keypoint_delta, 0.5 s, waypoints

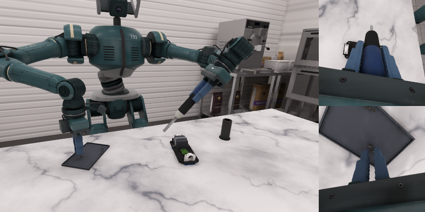R -259 337 536, 0 100 -1, 64 -1 -77, 10. L 128 155 597, -63 77 -4, -11 -3 99, 31. Base. Camera 373, 1 31 95, 100 -4 0

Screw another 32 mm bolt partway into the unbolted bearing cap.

R496498496 L500499500505502471498500531 B500500500
